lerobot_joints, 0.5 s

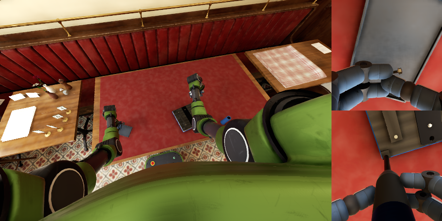R joints 13 21 70 -38 -84 -101, 578 -398 905, -1 2 -100, 0 100 2, 18, tips 0 -17 126, 12 21 130, -12 15 129. L joints 10 17 56 -17 -109 -25, 471 318 789, 0 0 -100, -97 26 0, 0, tips 0 3 128, 12 -2 130, -12 -3 130. Torso joints 752. Base. Camera 91 -12 1738, 43 -10 -89, -23 -97 0
{"right_j1.pos": 12.6, "right_j2.pos": 21.0, "right_j3.pos": 70.4, "right_j4.pos": -38.2, "right_j5.pos": -83.9, "right_j6.pos": -100.9, "right_grip.pos": 14, "right_thumb_x.pos": 0.0, "right_thumb_y.pos": -16.5, "right_thumb_z.pos": 126.0, "right_index_x.pos": 11.5, "right_index_y.pos": 21.3, "right_index_z.pos": 130.2, "right_middle_x.pos": -11.5, "right_middle_y.pos": 15.1, "right_middle_z.pos": 128.7, "left_j1.pos": 9.7, "left_j2.pos": 17.5, "left_j3.pos": 55.7, "left_j4.pos": -16.6, "left_j5.pos": -109.5, "left_j6.pos": -25.0, "left_grip.pos": 0, "left_thumb_x.pos": 0.0, "left_thumb_y.pos": 2.7, "left_thumb_z.pos": 127.7, "left_index_x.pos": 11.5, "left_index_y.pos": -2.3, "left_index_z.pos": 130.0, "left_middle_x.pos": -11.5, "left_middle_y.pos": -3.2, "left_middle_z.pos": 130.2, "t1.pos": 752.3, "forward.pos": 0.0, "left.pos": 0.0, "turn_left.pos": 0.0}

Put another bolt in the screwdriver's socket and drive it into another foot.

{"right_j1.pos": 12.6, "right_j2.pos": 20.9, "right_j3.pos": 68.7, "right_j4.pos": -38.2, "right_j5.pos": -82.6, "right_j6.pos": -99.9, "right_grip.pos": 2, "right_thumb_x.pos": 0.0, "right_thumb_y.pos": -0.1, "right_thumb_z.pos": 116.0, "right_index_x.pos": 11.5, "right_index_y.pos": 3.2, "right_index_z.pos": 122.1, "right_middle_x.pos": -11.5, "right_middle_y.pos": 3.9, "right_middle_z.pos": 122.8, "left_j1.pos": 9.6, "left_j2.pos": 17.7, "left_j3.pos": 55.5, "left_j4.pos": -16.5, "left_j5.pos": -109.5, "left_j6.pos": -24.8, "left_grip.pos": 0, "left_thumb_x.pos": 0.0, "left_thumb_y.pos": 0.6, "left_thumb_z.pos": 126.4, "left_index_x.pos": 11.5, "left_index_y.pos": 0.3, "left_index_z.pos": 128.1, "left_middle_x.pos": -11.5, "left_middle_y.pos": -0.5, "left_middle_z.pos": 128.9, "t1.pos": 751.5, "forward.pos": 0.0, "left.pos": 0.1, "turn_left.pos": 0.0}
